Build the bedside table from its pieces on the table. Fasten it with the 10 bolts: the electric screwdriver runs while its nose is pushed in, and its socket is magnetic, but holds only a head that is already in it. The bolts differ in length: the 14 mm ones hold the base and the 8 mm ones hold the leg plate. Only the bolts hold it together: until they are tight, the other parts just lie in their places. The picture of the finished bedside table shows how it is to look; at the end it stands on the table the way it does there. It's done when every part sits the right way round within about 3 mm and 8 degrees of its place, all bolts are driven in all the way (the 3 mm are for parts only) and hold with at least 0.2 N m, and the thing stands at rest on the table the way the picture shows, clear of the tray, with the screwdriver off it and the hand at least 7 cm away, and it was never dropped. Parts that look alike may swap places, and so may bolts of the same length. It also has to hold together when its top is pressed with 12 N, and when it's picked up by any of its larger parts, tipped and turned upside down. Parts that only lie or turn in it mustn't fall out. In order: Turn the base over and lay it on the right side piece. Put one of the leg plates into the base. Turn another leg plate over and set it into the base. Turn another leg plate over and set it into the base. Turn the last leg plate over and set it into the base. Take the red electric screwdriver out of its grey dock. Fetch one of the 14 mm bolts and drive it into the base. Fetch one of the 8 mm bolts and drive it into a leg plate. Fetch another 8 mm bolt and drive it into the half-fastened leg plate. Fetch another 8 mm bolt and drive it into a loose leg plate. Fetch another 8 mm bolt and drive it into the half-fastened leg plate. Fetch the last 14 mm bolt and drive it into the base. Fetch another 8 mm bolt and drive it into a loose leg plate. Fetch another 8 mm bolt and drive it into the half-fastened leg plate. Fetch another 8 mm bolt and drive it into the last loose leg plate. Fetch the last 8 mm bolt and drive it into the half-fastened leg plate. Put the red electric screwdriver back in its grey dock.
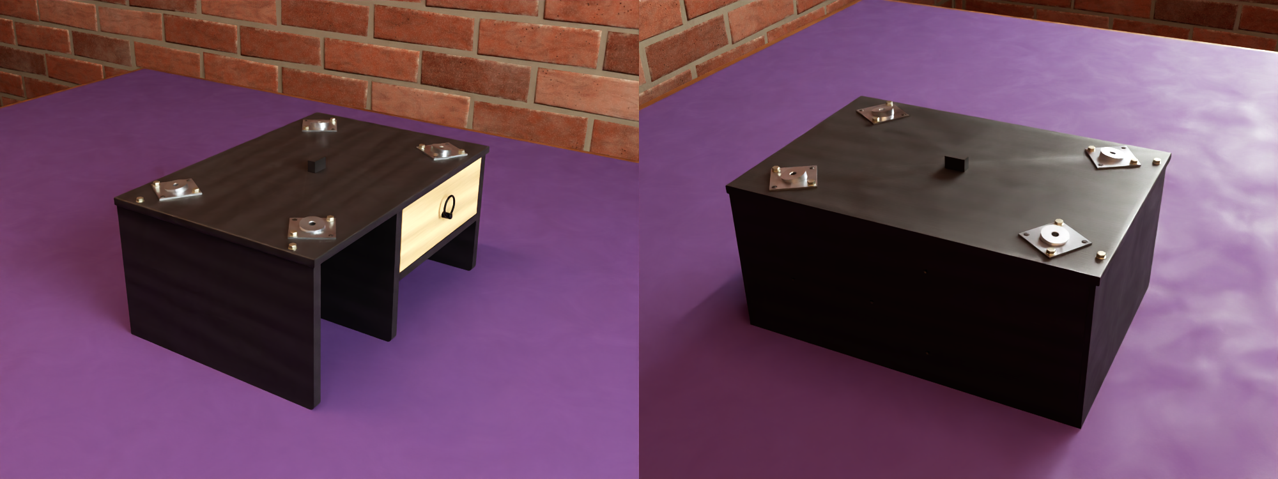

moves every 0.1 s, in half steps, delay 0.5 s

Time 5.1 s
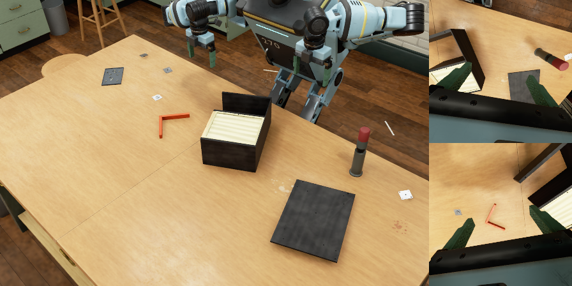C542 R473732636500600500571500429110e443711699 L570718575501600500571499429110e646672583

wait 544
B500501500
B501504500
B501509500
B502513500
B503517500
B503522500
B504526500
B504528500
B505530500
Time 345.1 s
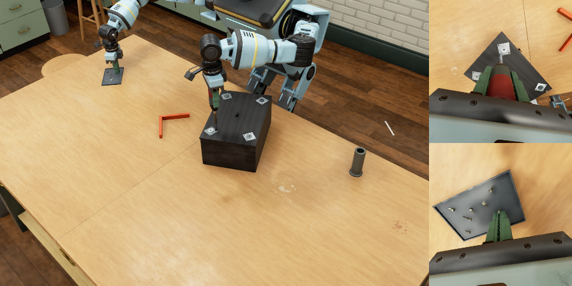C542 R360798728500600500512500599002e411713778 L486732565500600499474501597036e559692580

R500496500 L500504500
R499488497 L500506500
R506474490497494498500e504504509 L502508501
R519464479494486494500 L502510501
R537462461489472491500
R552462440484460488500 L502508501
R563472428478454487500 L500510500
R567480421476452486500
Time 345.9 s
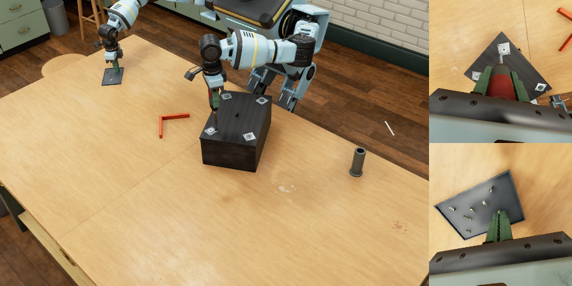C542 R360796728500600500512500599002e412713779 L486732565500600499474501597036e559693580

R571486419472450488500
R574488418471452490500e495498485
R577492418470452492500 L500510500
R575494417466452494500
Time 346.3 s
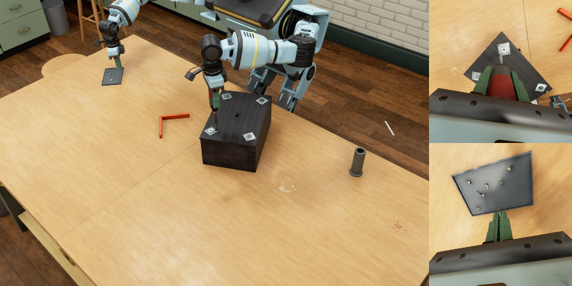C542 R369788718508599491488510599002e412713780 L486732565500600499474501597036e560693579

R574498418465454496500
R571496416464456497500
R572496415462456498500e488512465 L500510500
R572498415461458500500
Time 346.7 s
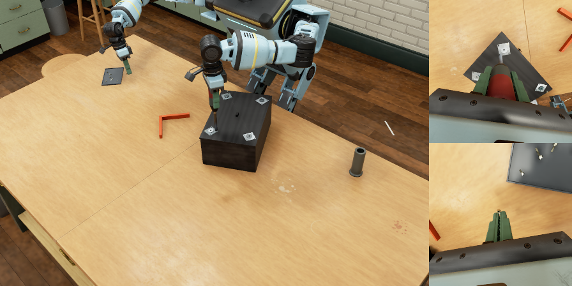C542 R386784700522595476455532583002e411713776 L486732565500600499474501597036e560692579

R573498416460460502500
R576496415459462503500
R575498417455464506500
R572496417454464507500e496532456
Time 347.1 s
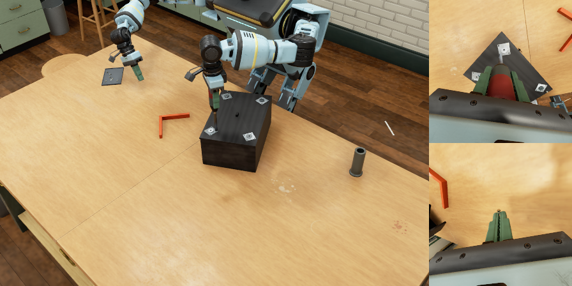C542 R402784682536586463431551552002e408716770 L486733565500600499474501597036e560693579

R571496419454466507500
R569496420453470509500 L500510500
R571498419450472510500
R571492419450472510500 L500510500
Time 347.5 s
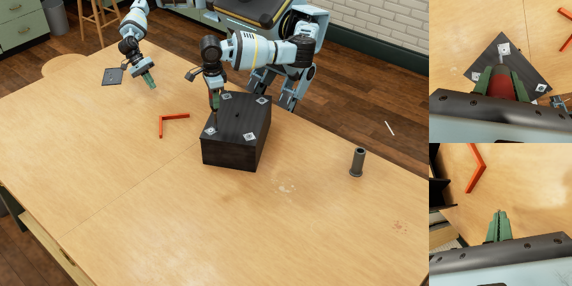C542 R419783663548573451420559511002e407722761 L486733565500600499474501597036e559693579

R571486419451474513500e513552443
R571480419448478513500
R567474421448482513500
R561470429451484513500
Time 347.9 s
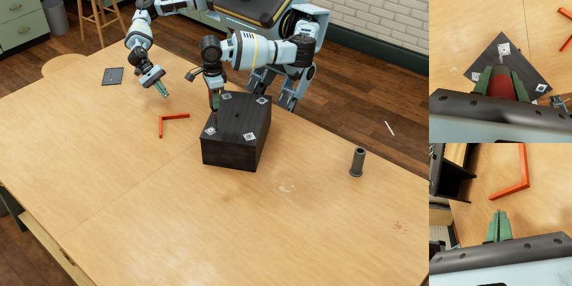C542 R434782645557557441419550470002e407732750 L486733565500600499474501597036e560693579

R547464444459488511500 L500506500
R532462461470492508500 L502504501
R518470478483496506500 L502500501
R507482492 L500500500
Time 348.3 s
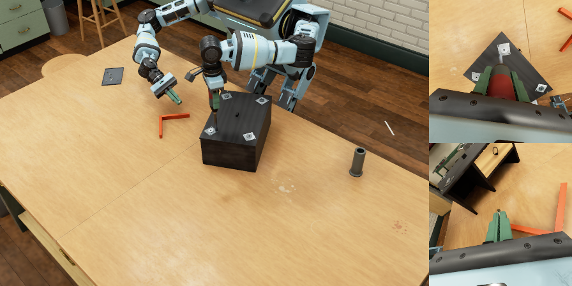C542 R450778627565538434424525440002e411744738 L486733565500600499474501597036e560693579

R502492501 L499502502
hold
hold
hold
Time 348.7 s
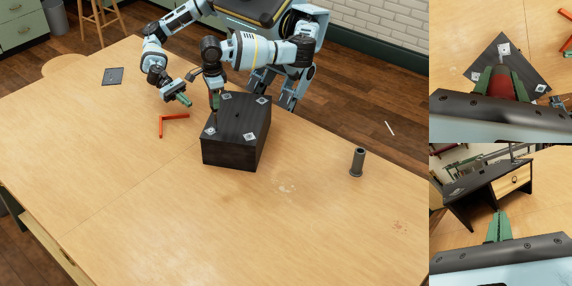C542 R460770616568524431429501430002e415750731 L486733565500600499474501596036e560693579

hold
hold
hold
L500500500
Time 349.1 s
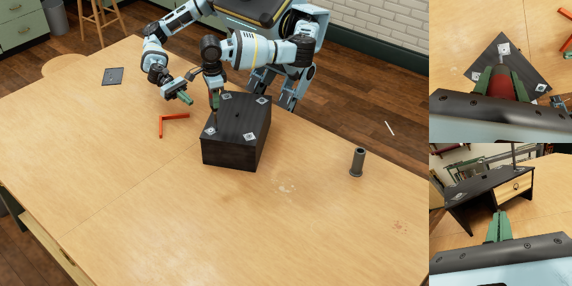C542 R460769616568524431429500430002e414749731 L486732565500600499474501597036e559692579

L500492500
L500482500
L502466501
L498458508500502500500
L489462522500508500500
L481472540500514500500
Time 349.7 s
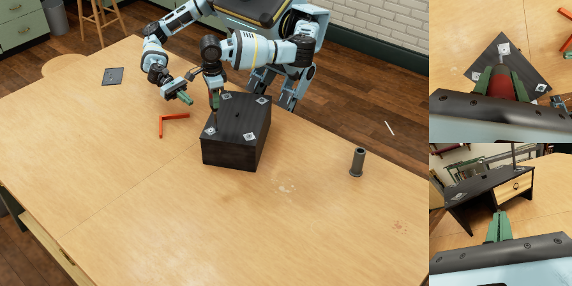C542 R460769616568524431429500430002e414749731 L486732565500600499474501597036e559692579

R500500500 L468482562500522500500
L460490579500526500500
L457494588500530500500
L456498590500530500500
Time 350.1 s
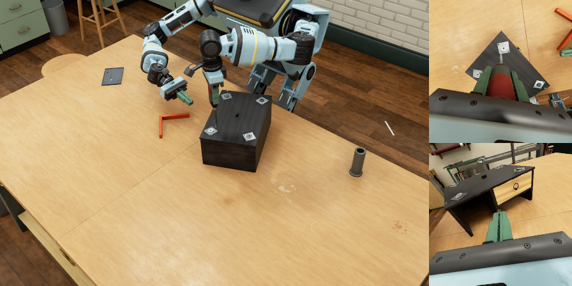C542 R460769616568524431429500430002e414749731 L485726566500600500475500597036e557689581

L454498589500530500500
L456498590500532500500e454488526
L456498590502532501500
L459498585502528501500
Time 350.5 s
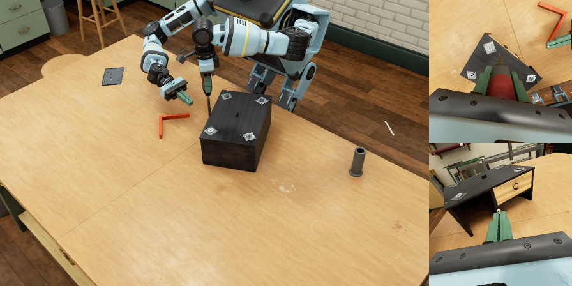C542 R460769616568524431429500430002e414749731 L478723581501600500492500600036e550687584

L466504573500524500500
L474508556500520500500
L483512532500512500500
L493512512
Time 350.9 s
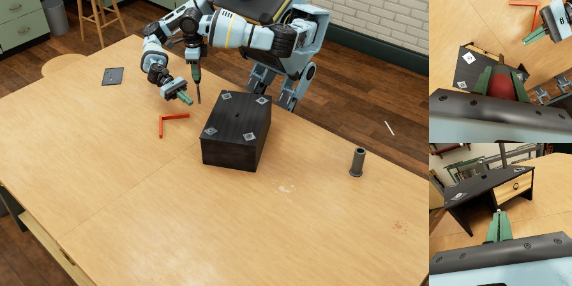C542 R460768616568524431429500430002e414749731 L468723600501600499517501599036e540685589

L500508504
L502504501
hold
hold
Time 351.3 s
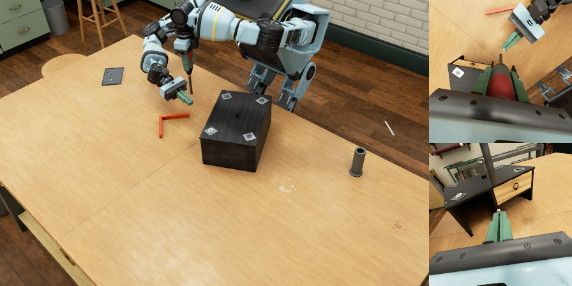C542 R460769616568524431429500430002e414749731 L461724615501600499533500594036e532686594

hold
hold
hold
hold
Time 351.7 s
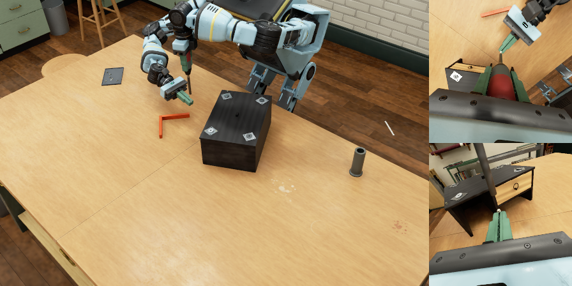C542 R460769616568524431429500430002e414749731 L460726616500600499534500594036e532687594

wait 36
L500506500
L500514500
L500522500
L499526502
L502524501
L502516501
L500508500
L499504502502498501500
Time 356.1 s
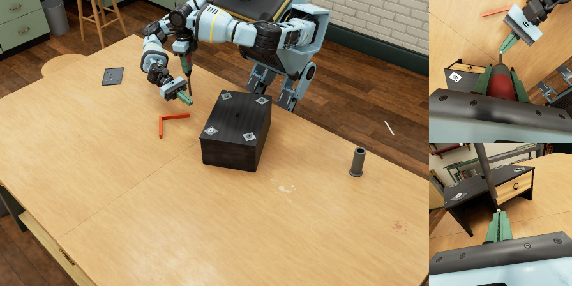C542 R460769616568524431429500430002e414749731 L460728616501600499534500594036e532688593

L499502502500484500500
L502500501500466500500
L501498503500448500500e505488503
Re497496498 L501498503500436500500
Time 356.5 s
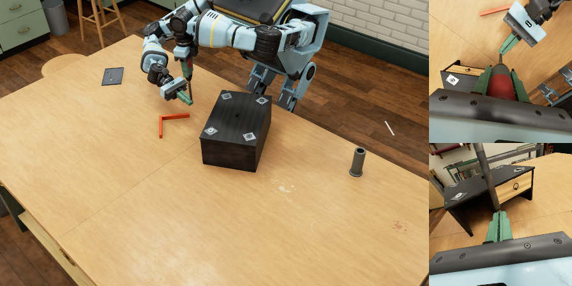C542 R460769616568524431429500430002e414749731 L460733616501600499534500594036e532690592

L499498502500432500500
L499498502500432500500
L499500502500432500500
L499498502500430500500
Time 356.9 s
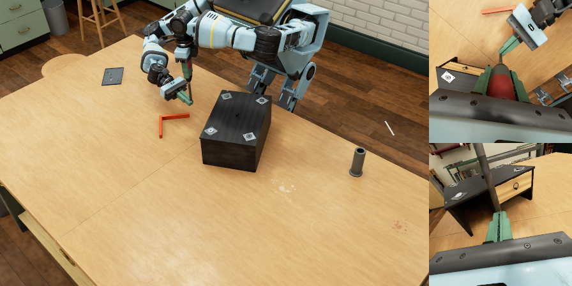C542 R460769616568524431429500430002e414750731 L460734616500600500516500599036e533689592

L499498502500430500500
L499498502500430500500
L499498502500430500500
L499498502502430501500e504482505
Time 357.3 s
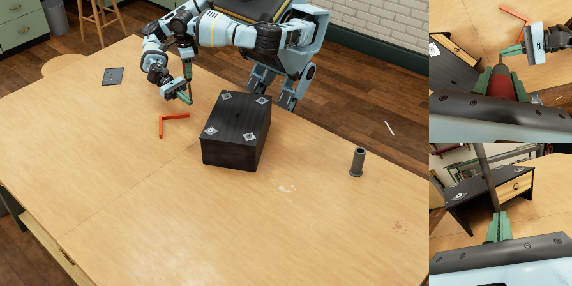C542 R460768616568524431429500430002e414749731 L460734617500600499465501594036e533687593

L499498502502430501500
L501498503500432500500
L499500502500434500500
L500498500500440500500
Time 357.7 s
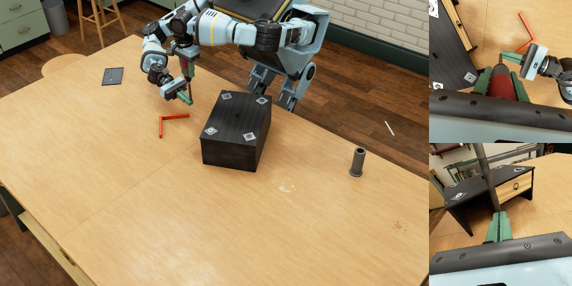C542 R460769616568524431429500430001e414749731 L460734617501600499422501563036e533685594

L500498500502454501500
L500500500502468501500
L500500500500484500500
hold
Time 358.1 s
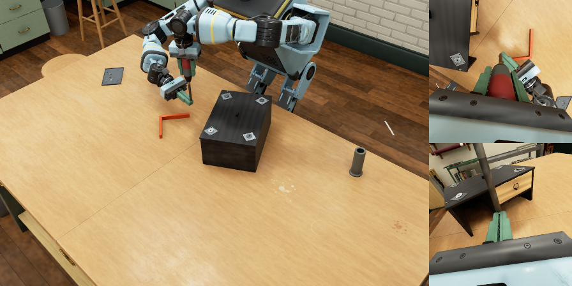C542 R460769616568524431429500430002e414749731 L460734617500600499401501515036e533682595

hold
hold
hold
R500498500
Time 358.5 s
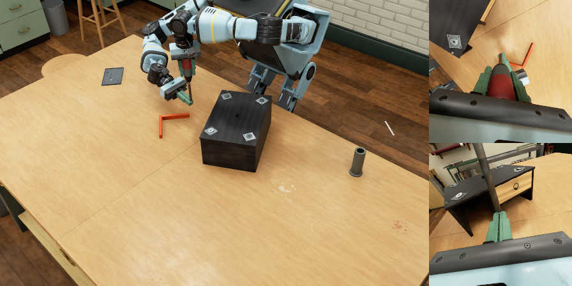C542 R460769616568524431429500430002e414749731 L460734617500600500401500484036e534681596

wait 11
R500500500498500499514
hold
hold
L500498500500498500500
R498500503 L500494500
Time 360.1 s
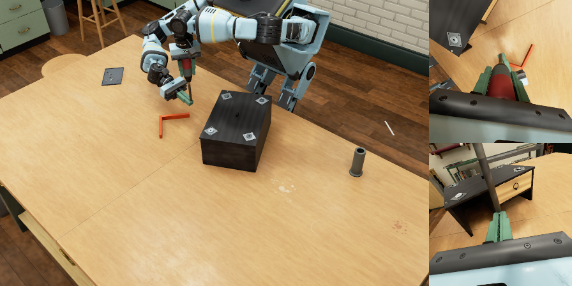C542 R460769616568525431429500430002e414748731 L460734617500600499401500483036e534681596

R494498506 L500488500
R484496516504500500493 L500478500
R470496531510502499500 L500466500
R454496547519506495500 L504460500500504500500
